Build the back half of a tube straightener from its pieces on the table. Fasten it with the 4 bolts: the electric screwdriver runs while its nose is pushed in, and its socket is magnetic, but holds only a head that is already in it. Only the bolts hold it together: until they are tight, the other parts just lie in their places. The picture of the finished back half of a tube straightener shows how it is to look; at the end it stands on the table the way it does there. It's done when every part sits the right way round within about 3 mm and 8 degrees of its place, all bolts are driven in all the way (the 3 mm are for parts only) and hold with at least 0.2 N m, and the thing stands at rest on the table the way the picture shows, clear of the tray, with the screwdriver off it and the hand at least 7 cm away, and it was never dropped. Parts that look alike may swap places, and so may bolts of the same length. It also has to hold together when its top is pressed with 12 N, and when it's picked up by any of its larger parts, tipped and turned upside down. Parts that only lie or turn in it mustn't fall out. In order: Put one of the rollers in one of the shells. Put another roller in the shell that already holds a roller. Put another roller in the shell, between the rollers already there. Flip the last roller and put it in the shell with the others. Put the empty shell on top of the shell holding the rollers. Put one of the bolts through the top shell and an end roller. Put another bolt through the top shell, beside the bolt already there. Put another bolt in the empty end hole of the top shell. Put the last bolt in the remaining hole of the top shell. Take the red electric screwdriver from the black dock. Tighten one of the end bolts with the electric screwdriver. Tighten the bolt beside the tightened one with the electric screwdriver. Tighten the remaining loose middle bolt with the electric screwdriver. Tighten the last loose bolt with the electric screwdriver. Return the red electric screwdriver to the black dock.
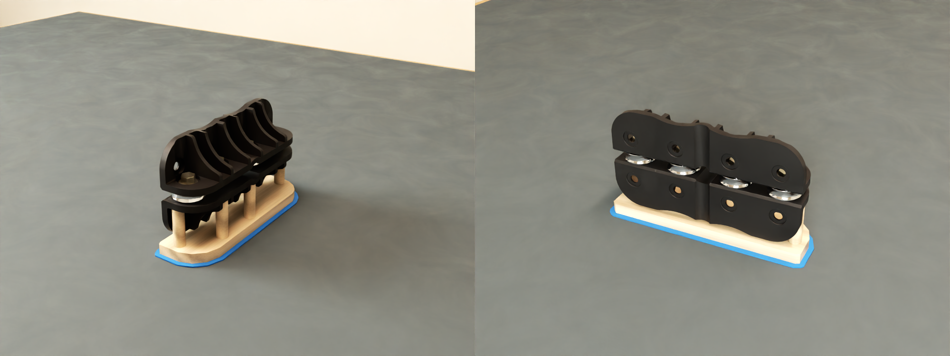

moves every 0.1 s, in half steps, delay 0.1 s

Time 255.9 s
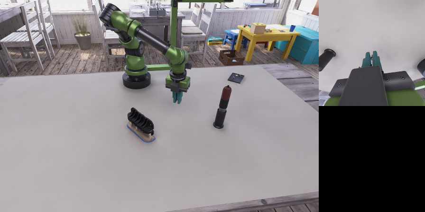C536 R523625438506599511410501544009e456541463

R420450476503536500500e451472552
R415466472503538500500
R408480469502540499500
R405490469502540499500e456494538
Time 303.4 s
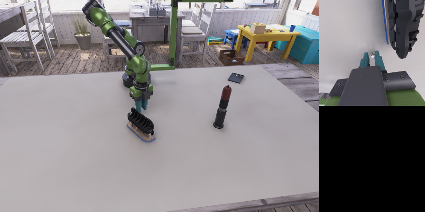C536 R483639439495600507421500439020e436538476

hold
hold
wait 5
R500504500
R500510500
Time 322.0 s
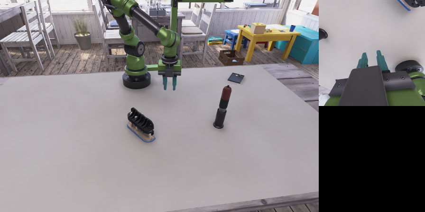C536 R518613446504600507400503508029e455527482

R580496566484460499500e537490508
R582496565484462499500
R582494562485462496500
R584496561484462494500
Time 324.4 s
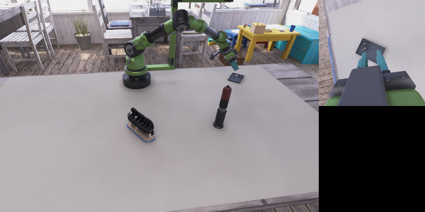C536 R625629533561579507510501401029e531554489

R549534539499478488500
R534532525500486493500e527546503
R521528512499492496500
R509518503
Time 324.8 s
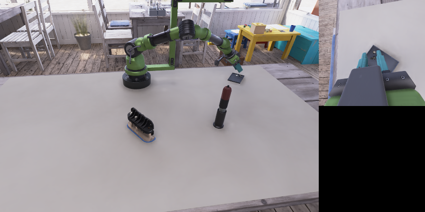C536 R633636539564576514522500402029e537563491

hold
hold
hold
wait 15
R500506500500498500500
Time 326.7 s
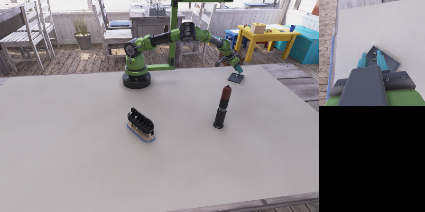C536 R633637539564575514522500402029e537564491

R500516500500496500500
R499522498500496500500
R497522500
R498518501500498500500
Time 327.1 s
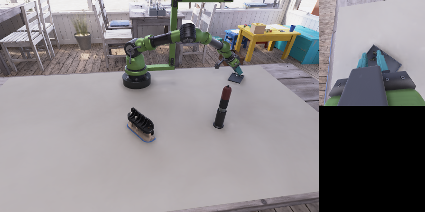C536 R633640539564575516524500403029e537565491

R500514503
R500510500
R500508500
R500506500
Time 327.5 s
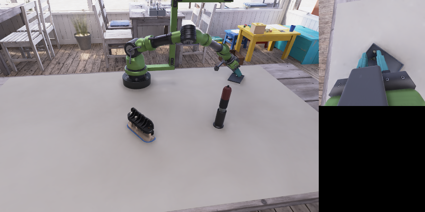C536 R633643539564575516525500403029e538567491

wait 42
R500500500500500500471
hold
hold
hold
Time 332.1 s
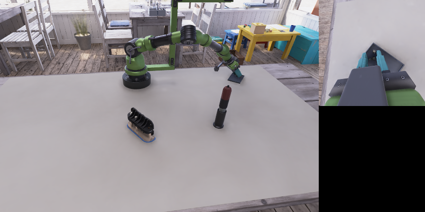C536 R633644539564575516525500403024e538567491

hold
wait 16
R500490500
R500480500
R499470498
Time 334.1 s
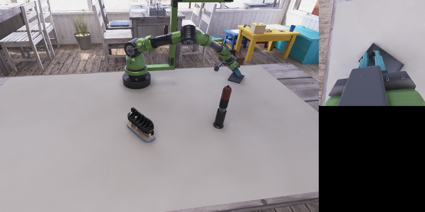C536 R633642539564575516525500403022e538566491

R495466496500502503500
R481474484498508511500
R467488470494516519500
R450500457491522526500
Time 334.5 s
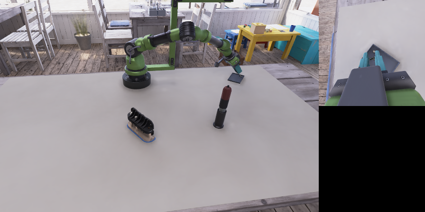C536 R630637537560579513521500402022e535561490

R437510449492526530500
R432512440494528536500
R428512438493530539500e486486490
R425510438494532541500
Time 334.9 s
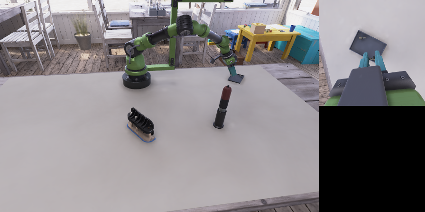C536 R619638527545589500505498400022e532556490

R422510440497532541500
R425510445499532537500
R432508452501530533500
R445512460502524528500
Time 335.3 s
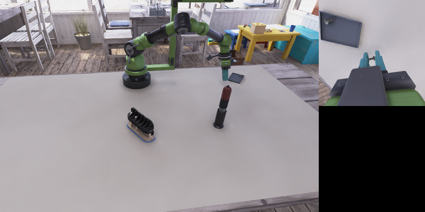C536 R603640515517598491483494402022e529553487

R460518467502518523500
R477520482500510514500
R491520494
R497516500
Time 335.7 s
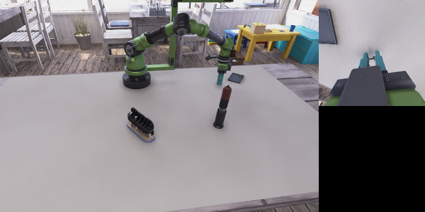C536 R594643508499600491471491405022e529554486

R500512500
R502508499
R502506499500500500514
R500504500500500500508
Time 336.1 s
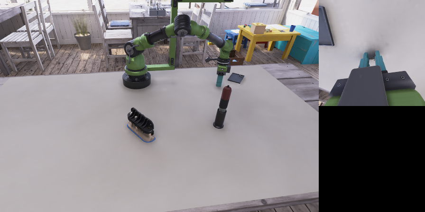C536 R594646508499600491471491405022e530556485

hold
hold
hold
hold
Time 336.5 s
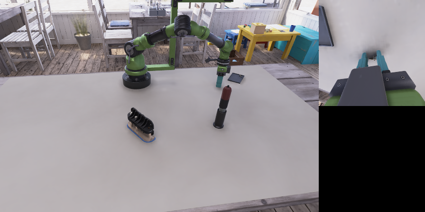C536 R594647508499600491471491405030e530556485

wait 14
R500498500
R500488500
R500478500500498500500
R500474497503482500500e489492491
R499478496503462500500
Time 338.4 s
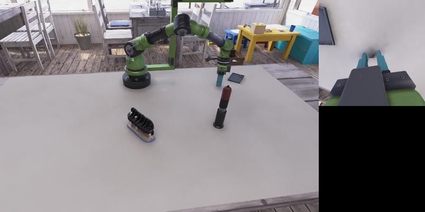C536 R593644508499600491472491404030e529554486

R498488494503440500500
R497494495503426500490
R495498493504416502500e487506475
R495500493504410502500
